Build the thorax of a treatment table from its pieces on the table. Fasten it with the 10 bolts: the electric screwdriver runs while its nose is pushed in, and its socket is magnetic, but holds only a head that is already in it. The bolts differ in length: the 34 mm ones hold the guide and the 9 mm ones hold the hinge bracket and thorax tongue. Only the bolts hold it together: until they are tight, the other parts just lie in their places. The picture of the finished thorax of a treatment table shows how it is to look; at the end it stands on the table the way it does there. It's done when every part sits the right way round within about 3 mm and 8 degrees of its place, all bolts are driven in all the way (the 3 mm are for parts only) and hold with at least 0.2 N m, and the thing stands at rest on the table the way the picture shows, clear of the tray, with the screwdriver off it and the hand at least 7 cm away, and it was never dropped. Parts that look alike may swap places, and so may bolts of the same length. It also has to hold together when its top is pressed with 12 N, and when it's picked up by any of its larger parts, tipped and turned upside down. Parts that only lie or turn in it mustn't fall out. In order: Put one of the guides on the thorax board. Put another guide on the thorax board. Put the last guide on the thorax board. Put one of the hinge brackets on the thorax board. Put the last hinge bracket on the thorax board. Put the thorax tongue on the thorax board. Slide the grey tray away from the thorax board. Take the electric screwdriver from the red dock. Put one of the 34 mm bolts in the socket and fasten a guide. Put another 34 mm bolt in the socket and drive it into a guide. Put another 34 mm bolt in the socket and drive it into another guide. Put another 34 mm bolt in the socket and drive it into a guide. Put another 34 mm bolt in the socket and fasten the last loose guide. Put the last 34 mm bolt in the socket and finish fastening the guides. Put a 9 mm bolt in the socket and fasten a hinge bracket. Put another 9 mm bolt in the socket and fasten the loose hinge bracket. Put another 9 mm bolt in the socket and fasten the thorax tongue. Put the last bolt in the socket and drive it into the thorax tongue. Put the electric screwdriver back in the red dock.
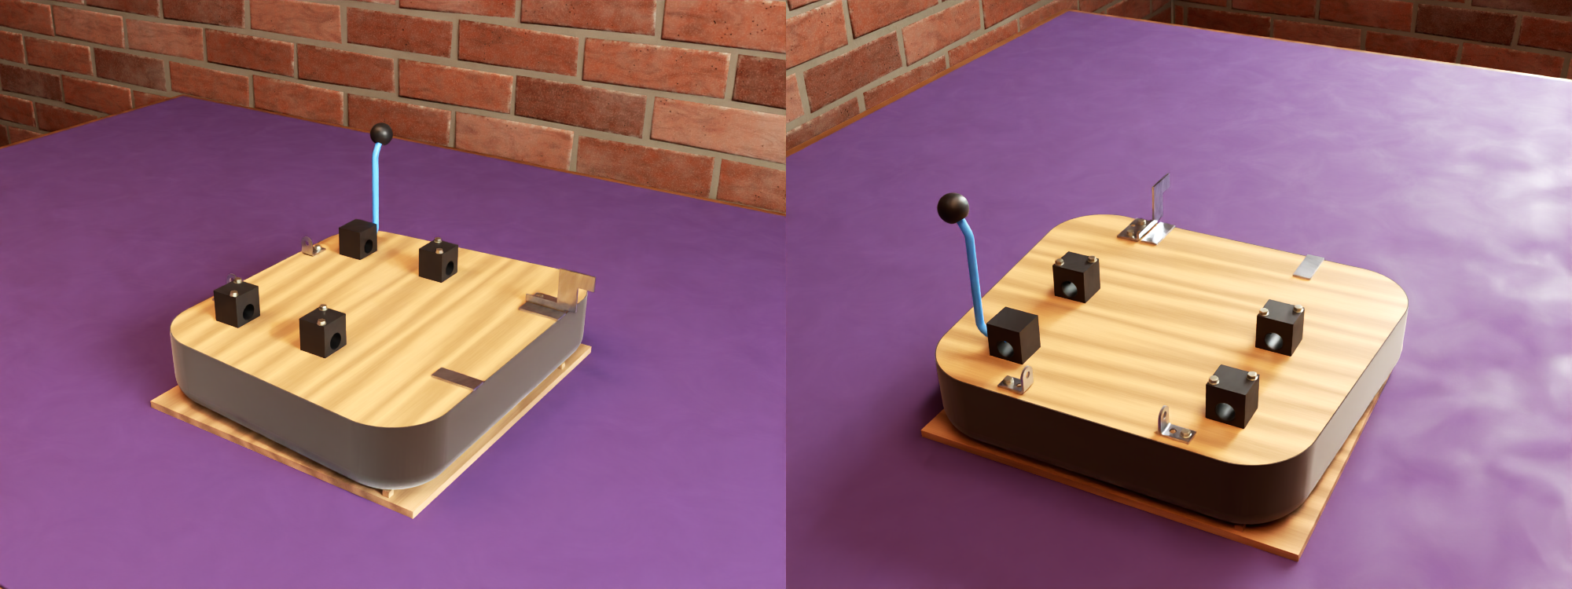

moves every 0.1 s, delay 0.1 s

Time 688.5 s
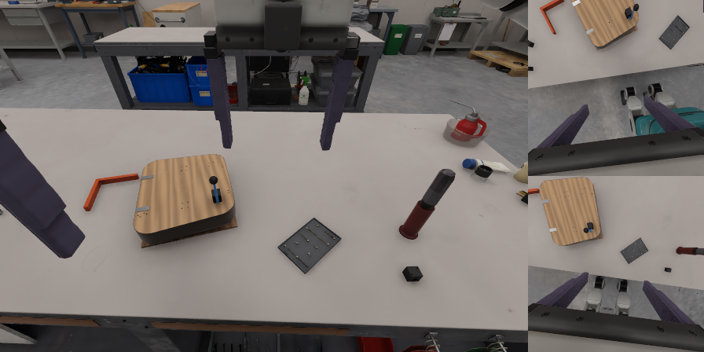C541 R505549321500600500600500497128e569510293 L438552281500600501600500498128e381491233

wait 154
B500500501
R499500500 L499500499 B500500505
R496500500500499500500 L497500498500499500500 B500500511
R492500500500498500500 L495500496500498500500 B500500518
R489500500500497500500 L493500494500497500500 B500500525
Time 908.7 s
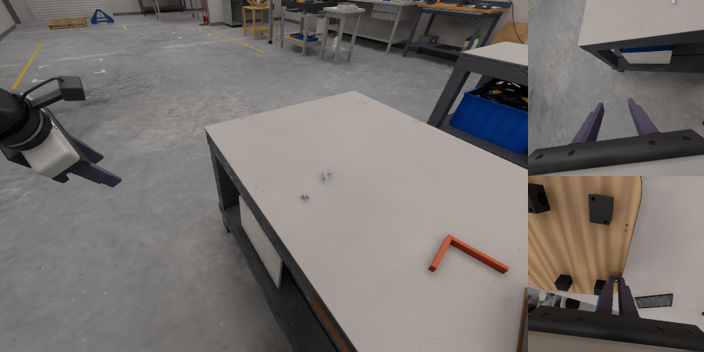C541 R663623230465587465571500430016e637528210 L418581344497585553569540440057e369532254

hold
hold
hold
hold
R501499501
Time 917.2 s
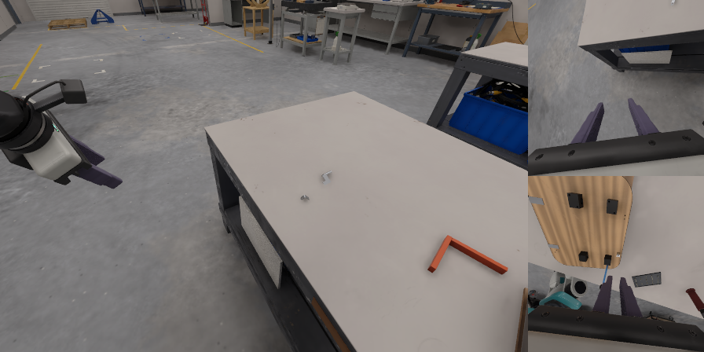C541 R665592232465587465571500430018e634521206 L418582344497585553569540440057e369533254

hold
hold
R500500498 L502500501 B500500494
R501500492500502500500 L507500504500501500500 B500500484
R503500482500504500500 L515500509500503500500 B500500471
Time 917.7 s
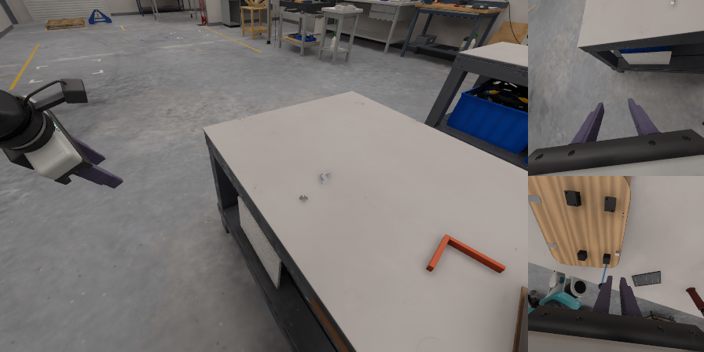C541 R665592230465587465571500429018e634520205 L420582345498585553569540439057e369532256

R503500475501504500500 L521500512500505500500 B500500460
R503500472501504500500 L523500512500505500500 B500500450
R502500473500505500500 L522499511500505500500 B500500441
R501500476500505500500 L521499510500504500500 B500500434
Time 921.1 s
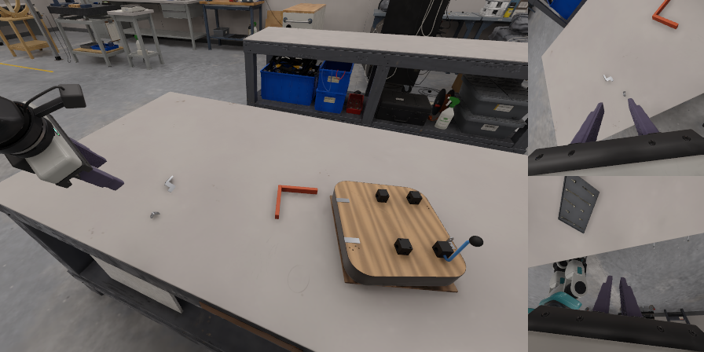C541 R665592232465587465571500430018e634521206 L418586346503584555570537439057e367536252

L497537513504503486500
L496541513504504485500
L496541512504504484500
L496539511505504484500
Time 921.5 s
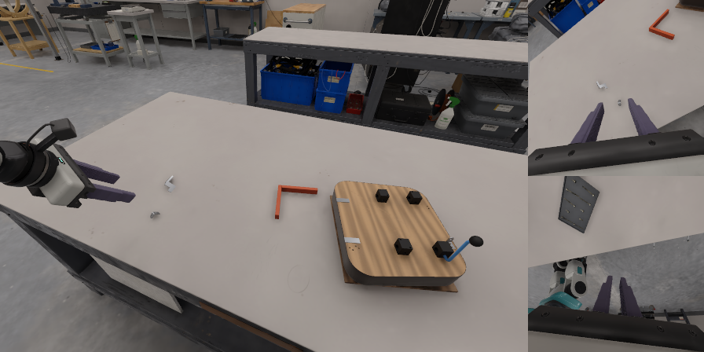C541 R665592232465587465571500430018e634521206 L417604351525578558574524437057e365541246

L496536511505504484500
L495534512504503485500
L495532512504503486500
L495531510504503487500
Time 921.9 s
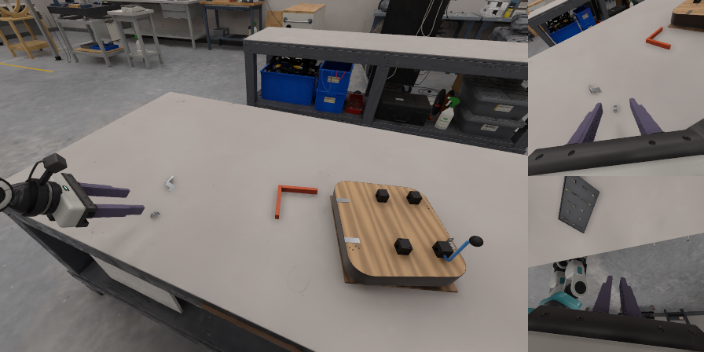C541 R665592232465587465571500430018e634521206 L416619356545566560574510434064e366546248

L495530509504502488500e506529508
L497528510504503488500
L498526508504503489500
L499517506503501493500e509527504
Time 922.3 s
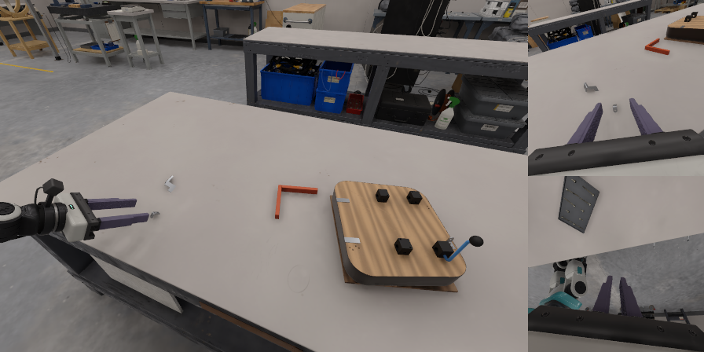C541 R665592232465587465571500430018e634521206 L414632360559553561572500431064e370560252

L499509503502500496500
L499504501
hold
hold
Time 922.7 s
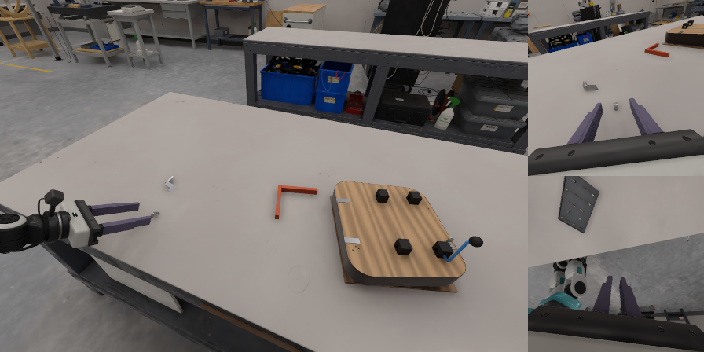C541 R665592232465587465571500430018e634521206 L414634361561550562572499431064e372565252

hold
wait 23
L500500500500500500495
L501501501
L502504502500500500474
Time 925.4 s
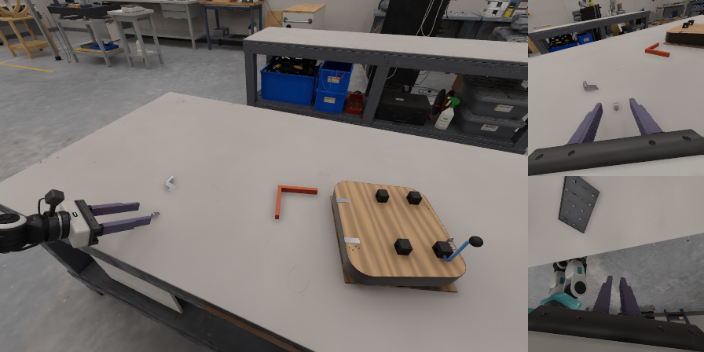C541 R665592232465587465571500430018e634521206 L414635361560550562572499431059e372565252

L503507504e505510503
L505510506500501500481
L506512506
L506510507
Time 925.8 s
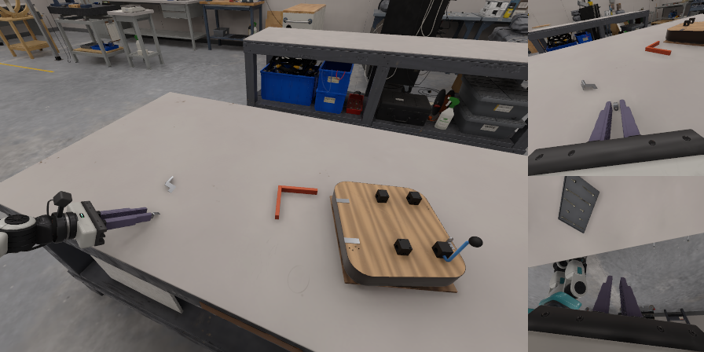C541 R665592232465587465571500430018e634521206 L416639364561550561571499430019e375569255

L504507506e506510504
L502504505
L501502503
hold
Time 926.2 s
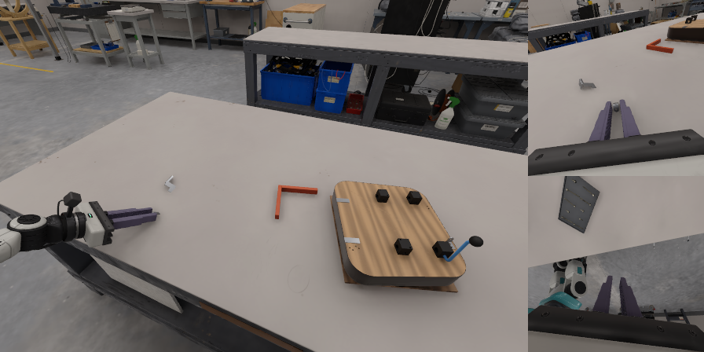C541 R665592232465587465571500430018e634521206 L417641366561550561571499430019e377572257

hold
L500500500500500500481
L500500500
hold
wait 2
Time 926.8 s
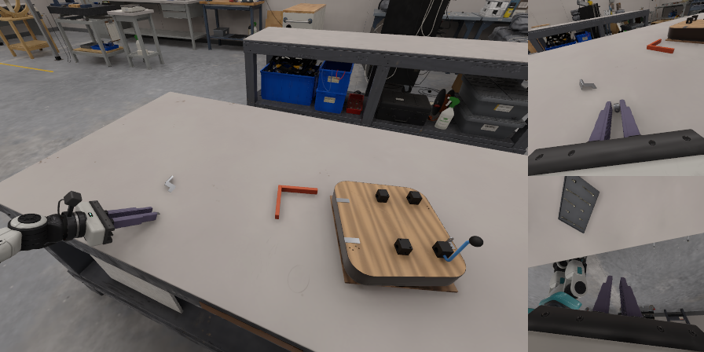C541 R665592232465587465571500430018e634521206 L417641366561550561571499430011e377572257

hold
hold
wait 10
L500499500e500503497
L501496500
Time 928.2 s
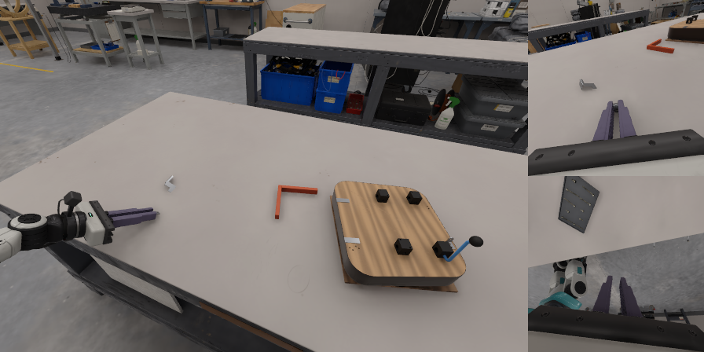C541 R665592232465587465571500430018e634521206 L417640366561550561571499430011e377573256

L501490500500500501500
L499483500500500504500e493489495
L500484500500501510500
L502491501499502518500
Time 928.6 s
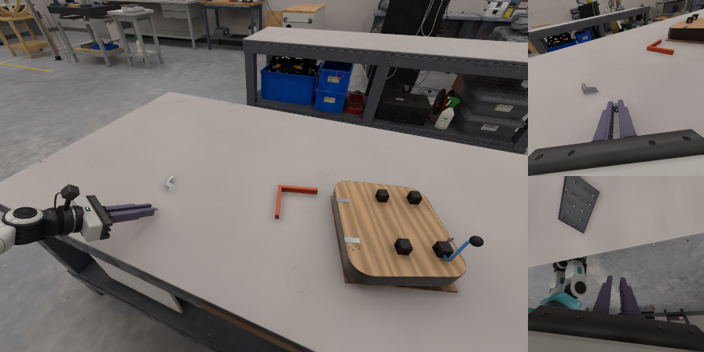C541 R665592232465587465571500430018e634521206 L417635366557555561571504430011e374568255

L502497501499503523500
L501501499499503524500
L501503499498504525500
L501503499497505528500
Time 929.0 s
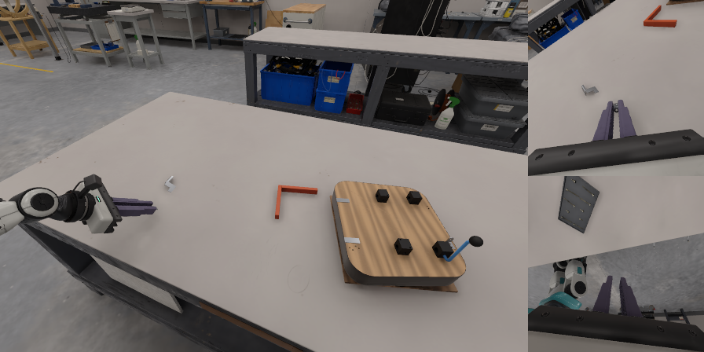C541 R665592232465587465571500430018e634521206 L418635366537573558561528426011e373558259

L500504500496505530500
L499504501495505531500
L499503501494506532500
L499502500493507532500
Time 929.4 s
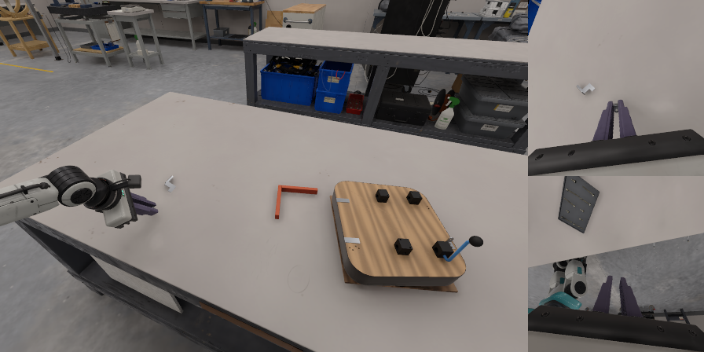C541 R665592232465587465571500430018e634521206 L418636366504587550536545418011e378555270

L500501500492507532500e529497536
L501501500490507532500
L501500500488507531500
L502500499487507531500
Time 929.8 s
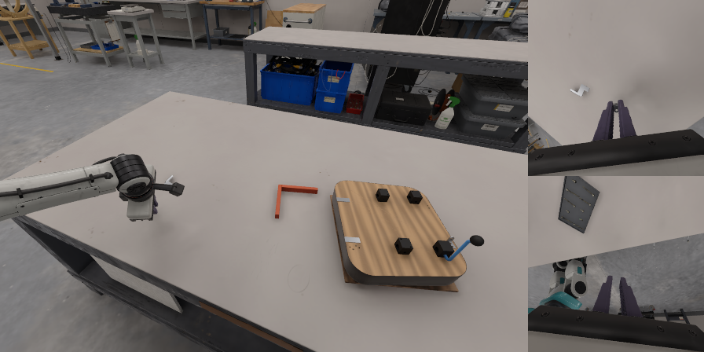C541 R665591232466587465571500430018e634521206 L418635366466586539504542410011e393554286

L502499498486507530500
L501499498485506529500
L501499499485505527500
L502501499487504523500
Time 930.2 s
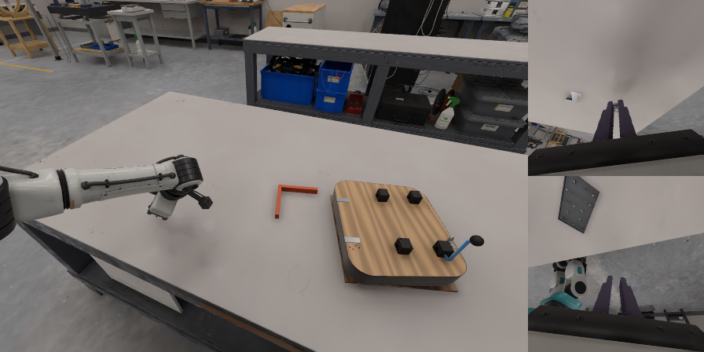C541 R665591232466587465571500430018e634521206 L418635365434571525482518403011e416557297

L502504499489503519500
L502509500492502513500
L501511500496502507500
L500511499
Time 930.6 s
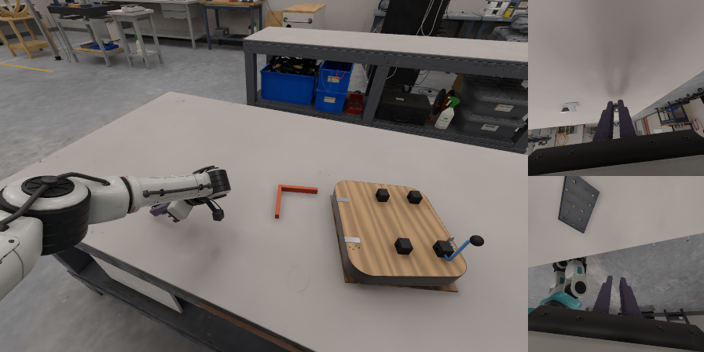C541 R665591232465587465571500430018e634521206 L418637365421558520476501403011e431563299

L500509499
L501506500
hold
hold
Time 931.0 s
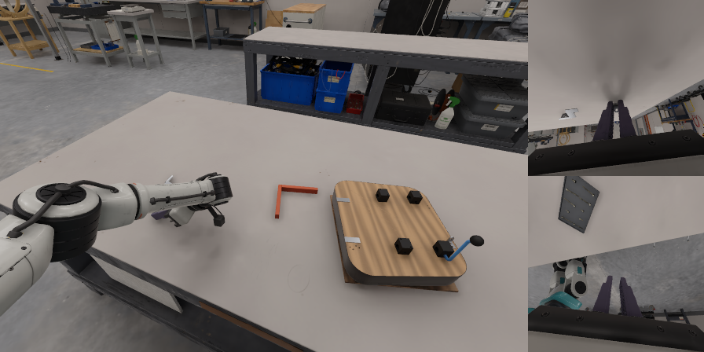C541 R665591232465587465571500430018e634521206 L419640365421558520476501403011e432565299

hold
L500500500
hold
hold
hold
L500500500500500500514
L500500500500500500510
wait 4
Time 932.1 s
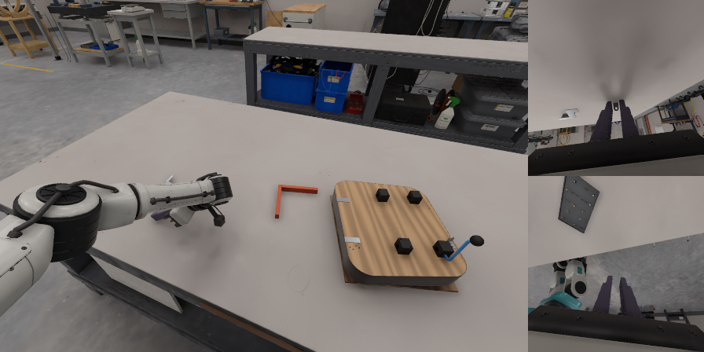C541 R665591232465587465571500430018e634521206 L419640365421558520476501403021e432565299

hold
L501500499
L502499499
L504497500
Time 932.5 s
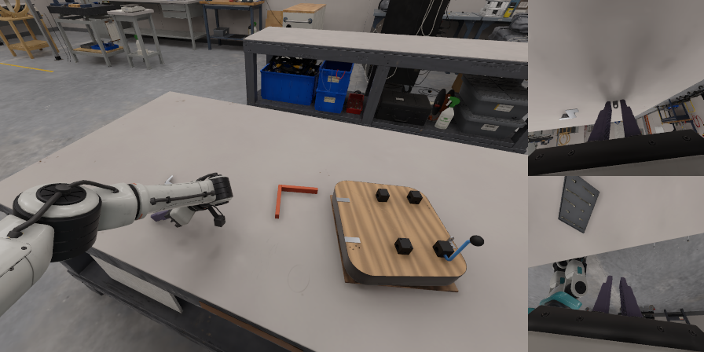C541 R665591232465587465571500430018e634521206 L419640365421558520476501403021e432565299

L505495500500500500514
L506494499
L505494498500500500530e503494502
L505495498
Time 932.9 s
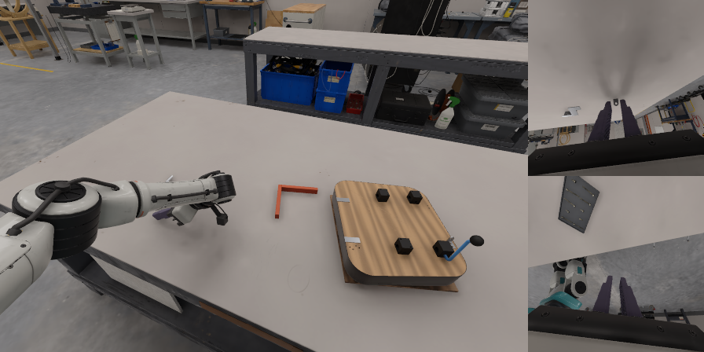C541 R665592232465587465571500430018e634521206 L421638364421558520476501403031e433563299

L504497499500500500525
hold
hold
hold
hold
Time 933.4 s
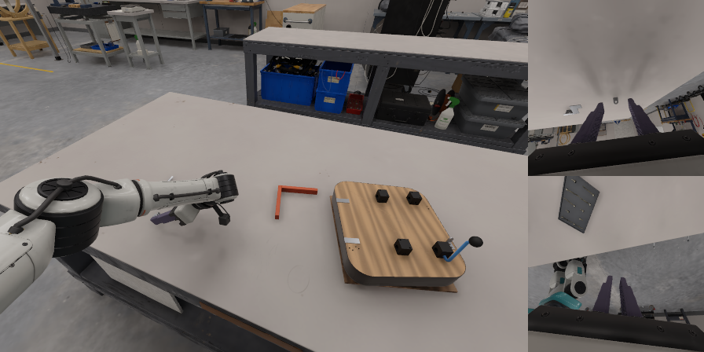C541 R665592232465587465571500430018e634521206 L422638364421558520476501403056e433563300

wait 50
L500499500
L501496500
L501489500
L501481500
L500472500
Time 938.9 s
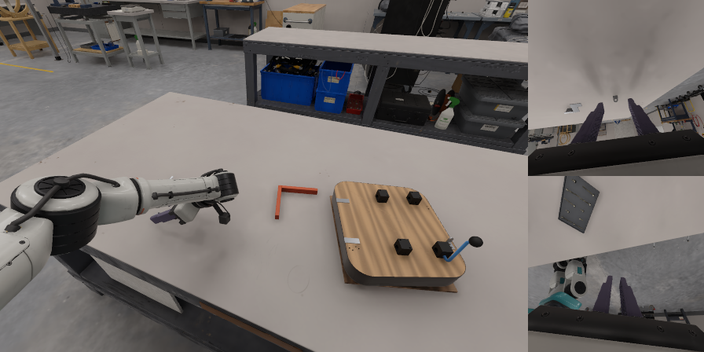C541 R665592232465587465571500430018e634521206 L423634364421558520476501403056e431560300

L500464500
L500460499
L500459499
L500461500e493476502
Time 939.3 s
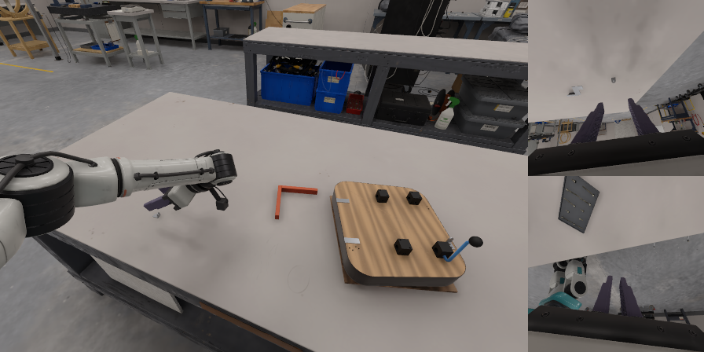C541 R665592232465587465571500430018e634521206 L423618364421558521475501403056e425550301

L499463500
L499471500
L500483500
L500493500
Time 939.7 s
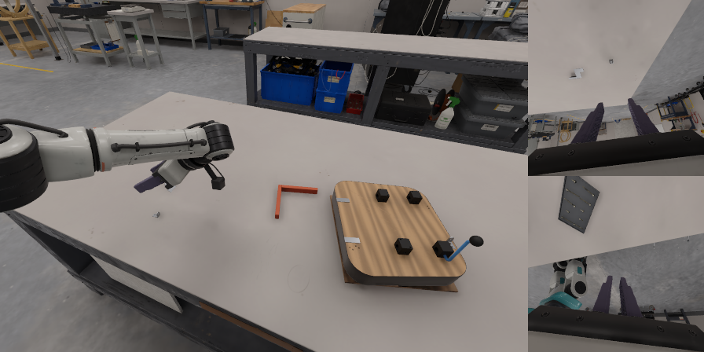C541 R665592232465587465571500430018e634521206 L423603364421558521476501403056e423543301

hold
hold
hold
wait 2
B500500498
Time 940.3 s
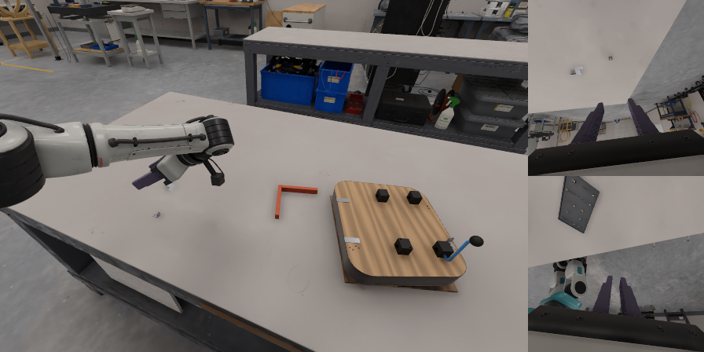C541 R665592232465587465571500430018e634521206 L423602364421558520476501403056e423542301

R501500496500501500500 L504500502 B500500491
R502500488500502500500 L511500505500502500500 B500500481
R502500481500503500500 L519499508500503500500 B500500470
R502500477500504500500 L522499510500504500500 B500500461
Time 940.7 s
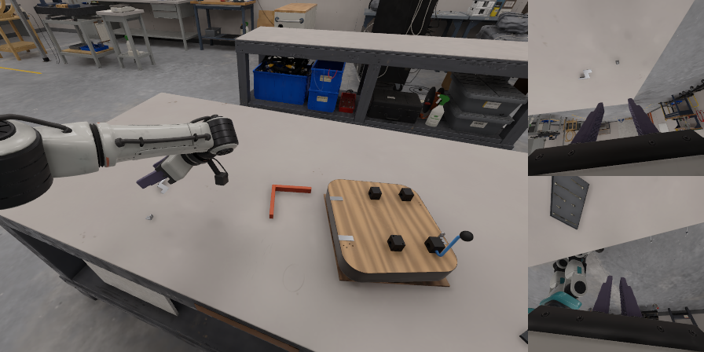C541 R665592227464587465569500428018e633519203 L427602366421558522474501404056e427543302

R502500476500504500500 L523500510500504500500 B500500453
R502500477500504500500 L521500509500504500500 B500500445
R502500479500504500500 L520500508500504500500 B500500438
R501500480500503500500 L519500507500504500500 B500500432
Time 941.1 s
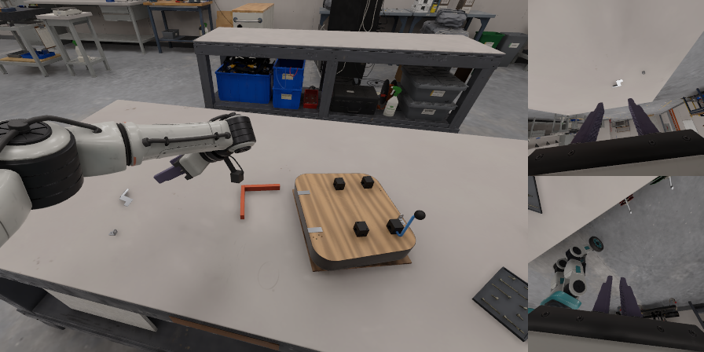C541 R666592217462587468565500424018e631517198 L437602370423558526468501405056e436544303

R500500483500503500500 L516500506501504500500 B500500428
R500500487 L513500504 B500500425
R500500490500502500500 L510500503500502500500 B500500423
R500500493 L507500503 B500500422
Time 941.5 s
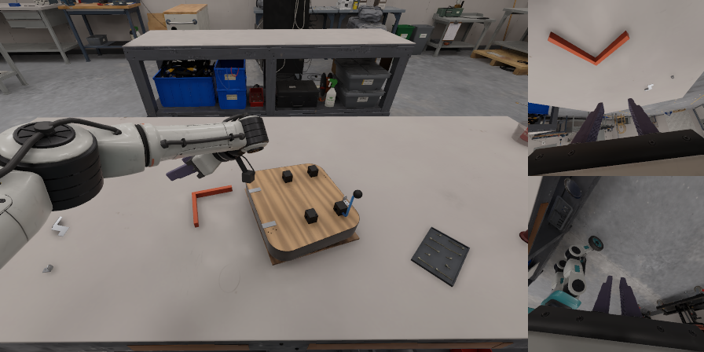C541 R666592211461587469562500421018e629516195 L443602372424558529464501407056e441545303

R500499496 L504499502 B500500423
L500500500 B500500426
R500500503 L497500499 B500500429
R500500507500499500500 L493500498 B500500433
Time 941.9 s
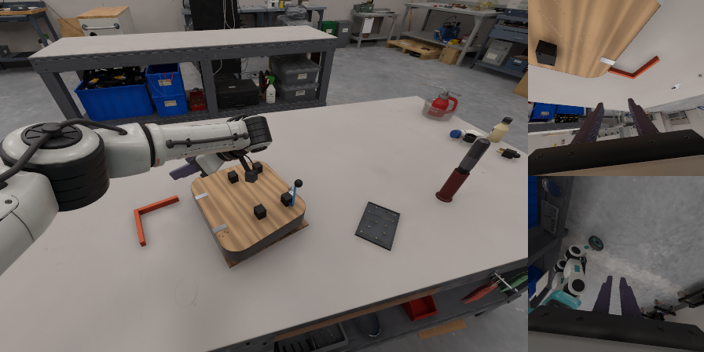C541 R666592211461587470561500421018e629516195 L443602373424558530464501407056e441545303

R500500510500498500500 L490500497500498500500 B500500439
R500500513499497500500 L487500496500497500500 B500500446
R500500516499497499500 L484500494500497500500e487495500 B500500454
R499500518500497499500 L482500493500497500500 B500500463
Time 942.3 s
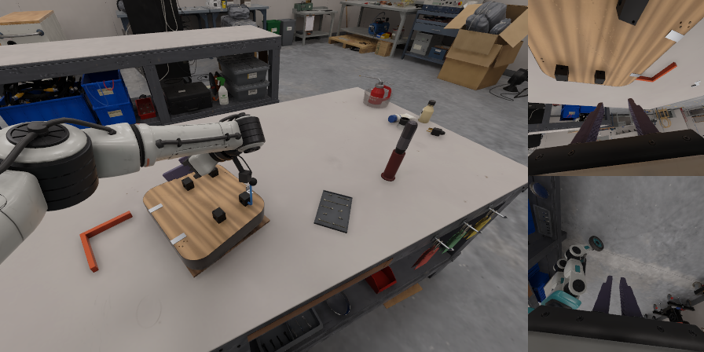C541 R666591216462587468564500423018e631516198 L438601371423558527467501406056e436543303

R498499521500496500500 L480500492500497500500 B500500473
R498499523500496500500 L478500491500496500500 B500500482
R498501524500496500500 L477501491500496500500 B500500492
R498500523500496500500 L478501490500496500500
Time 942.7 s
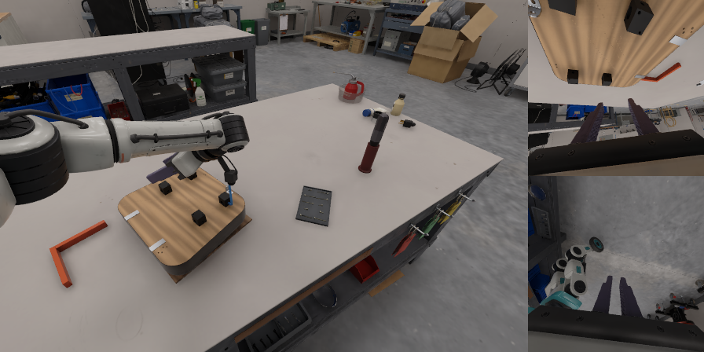C541 R666590226464587466569500427018e633518202 L428601367422557523472501404056e428541302

R498500519500497500500 L482500491500496500500
R499500512500498500500 L489500495
R499500505e502498504 L495500498
L499500499500499500500
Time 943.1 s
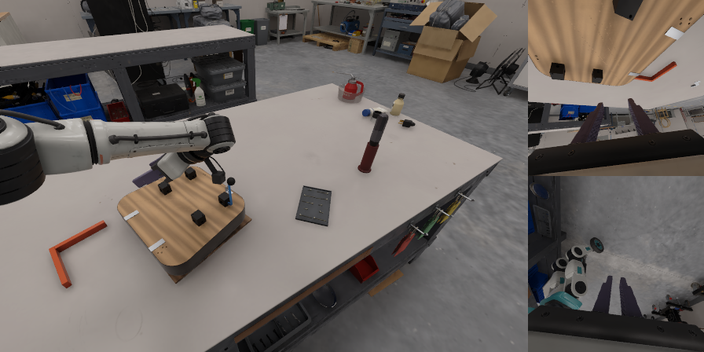C541 R665591232466587465571500430018e634520206 L423601364421557521476501403056e423541301

R500501501 L499500499
hold
L500500500
hold
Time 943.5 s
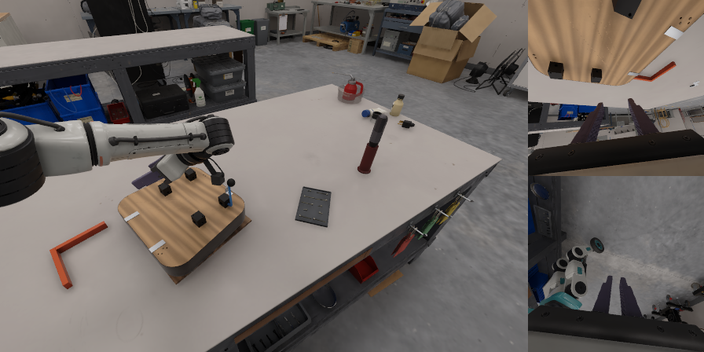C541 R665592232466587465571500430018e634521206 L423602364421557520476501403056e424542301

R500500500 L500500500
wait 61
L498501497502499499500
L495501494505497497500
L488503486510492493500e479492494
Re500500500 L482506477516486489500e469484490
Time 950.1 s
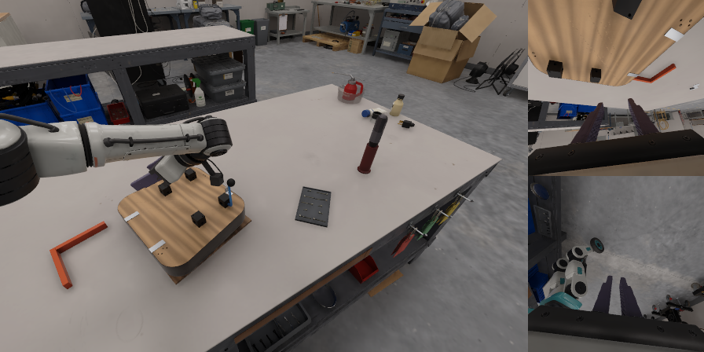C541 R665592232465587465571500430018e634520206 L421603362422559521480508402056e418541300

L476510469521481486500e459488484
L472511465523478485500
L472508464523477484500
L472509463522476484500
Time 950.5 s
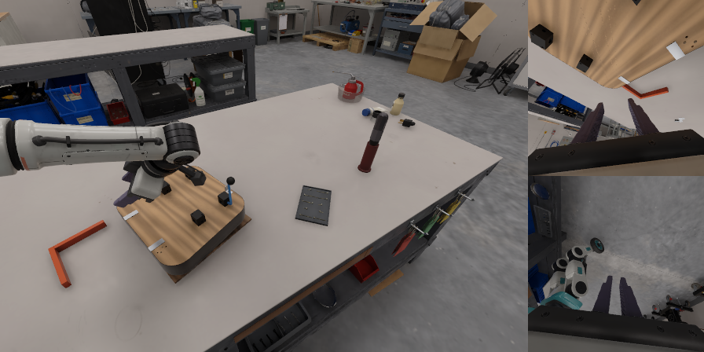C541 R665590232465587465571500430018e634520206 L410605348430568520513540409056e397537290

L472510463521474484500
L472511462520473484508e458505460
L472510461519473484500
L473510461518473485500
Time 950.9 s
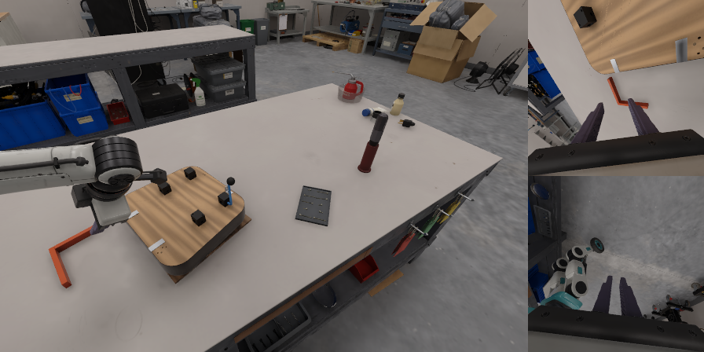C541 R665591232465587465571500430018e634520206 L398611331441578519556557440056e378540271

L472511461517472485500
L470511462516471485500
L468510462515470485500
L468509462515470485500
